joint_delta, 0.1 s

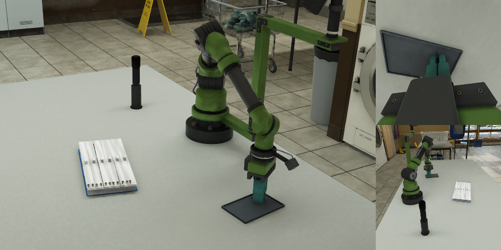R joints -50 46 35 94 -48 58 140, 119 449 775, 0 1 -100, -84 -54 0, 6. Camera 950 1445 1538, -47 -79 -40, -87 50 3

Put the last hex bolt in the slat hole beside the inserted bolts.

R500499500500500501500494
